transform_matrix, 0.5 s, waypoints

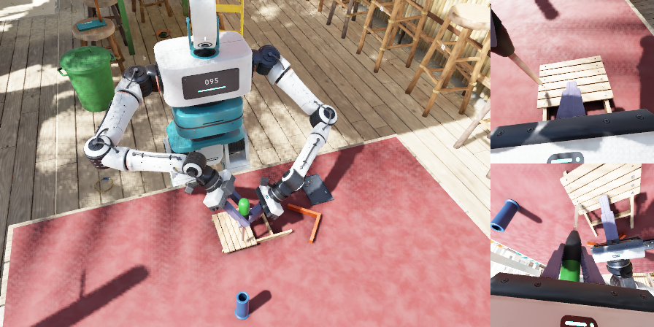R 554 -2 186, 37 52 -77, -82 57 0, 35. L 476 7 40, 1 -72 -69, -100 0 -1, 0. Base. Camera 1231 -249 1186, -66 23 -72, 32 95 1
right matrix: -0.443 -0.819 0.366 0.554 -0.629 0.574 0.524 -0.002 -0.639 0.002 -0.769 0.186; gripper: 0.035
left matrix: -0.008 -1.000 0.009 0.476 -0.692 -0.001 -0.721 0.007 0.721 -0.012 -0.692 0.040; gripper: 0.000
base: 0.000 0.000 0.000

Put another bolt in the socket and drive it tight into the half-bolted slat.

right matrix: -0.444 -0.818 0.365 0.555 -0.629 0.575 0.524 -0.003 -0.638 0.003 -0.770 0.176; gripper: 0.000
left matrix: -0.003 -1.000 0.003 0.473 -0.705 0.000 -0.709 0.009 0.709 -0.004 -0.705 0.029
